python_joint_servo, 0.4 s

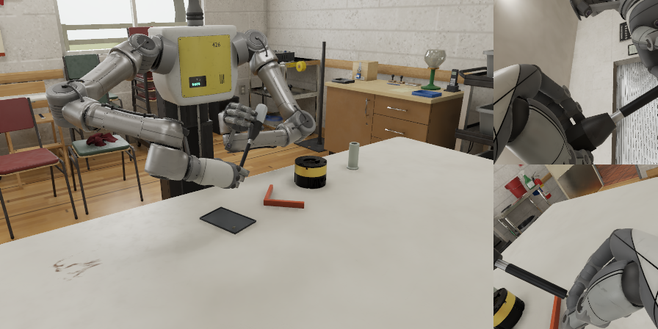R joints 48 62 -55 89 141 -48 1, 608 -182 180, -48 78 -40, 87 48 -10, 0, tips 19 45 123, 20 56 124, 7 49 67, -11 46 60. L joints 39 15 -72 104 -67 -66 31, 574 -103 294, 98 20 -2, -17 81 -57, 27, tips 15 -26 134, 25 -70 135, 6 -69 135, -11 -69 131. Torso joints 735. Base. Camera 1480 -739 583, -78 52 -35, 56 83 -2
right.servo_j([0.836, 1.079, -0.952, 1.560, 2.467, -0.830, 0.014])
right.gripper.move(0.000)
right.move_thumb(0.019, 0.045, 0.123)
right.move_index(0.020, 0.056, 0.124)
right.move_middle(0.007, 0.049, 0.067)
right.move_ring(-0.011, 0.046, 0.060)
left.servo_j([0.680, 0.255, -1.259, 1.809, -1.172, -1.144, 0.541])
left.gripper.move(0.027)
left.move_thumb(0.015, -0.026, 0.134)
left.move_index(0.025, -0.070, 0.135)
left.move_middle(0.006, -0.069, 0.135)
left.move_ring(-0.011, -0.069, 0.131)
torso.move(0.735)
base.move(0.000, 0.000, 0.000)

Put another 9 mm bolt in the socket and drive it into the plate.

right.servo_j([0.837, 1.080, -0.952, 1.562, 2.467, -0.828, 0.015])
right.move_thumb(0.019, 0.054, 0.118)
right.move_index(0.021, 0.051, 0.121)
right.move_middle(0.007, 0.048, 0.068)
left.servo_j([0.689, 0.260, -1.271, 1.816, -1.166, -1.159, 0.542])
left.gripper.move(0.012)
left.move_thumb(0.008, -0.057, 0.123)
left.move_index(0.024, -0.056, 0.131)
left.move_middle(0.006, -0.061, 0.132)
left.move_ring(-0.011, -0.064, 0.130)
